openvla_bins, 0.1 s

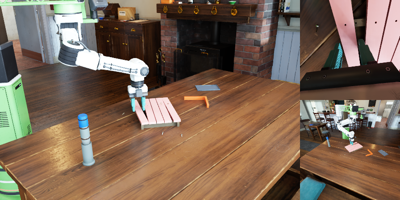R -60 43 1492, 3 93 37, 97 -11 20, 42. Base. Camera 625, -3 -93 -36

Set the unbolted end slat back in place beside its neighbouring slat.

128 128 128 128 128 128 6 128 128 128
